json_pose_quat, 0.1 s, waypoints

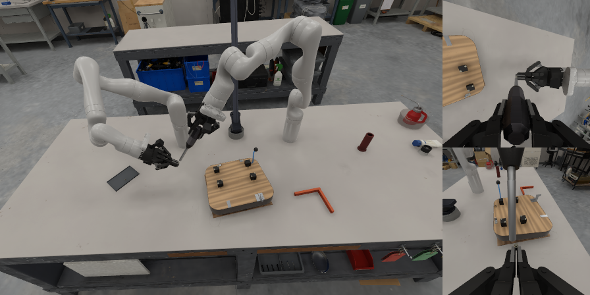R 405 -312 212, 0 81 -59, 100 0 0, 2. L 400 -186 379, 1 -51 -86, 0 -86 51, 30. Camera 1043 -77 929, -71 -2 -71, 2 100 -5
{"right": {"position": [0.405, -0.312, 0.212], "rotation": [0.320, -0.632, -0.630, -0.319], "gripper": 0.002}, "left": {"position": [0.400, -0.186, 0.379], "rotation": [0.265, 0.964, 0.001, 0.005], "gripper": 0.030}}

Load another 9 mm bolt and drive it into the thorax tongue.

{"right": {"position": [0.402, -0.310, 0.215], "rotation": [0.321, -0.633, -0.628, -0.320], "gripper": 0.001}, "left": {"position": [0.400, -0.185, 0.380], "rotation": [0.266, 0.964, 0.001, 0.005], "gripper": 0.020}}
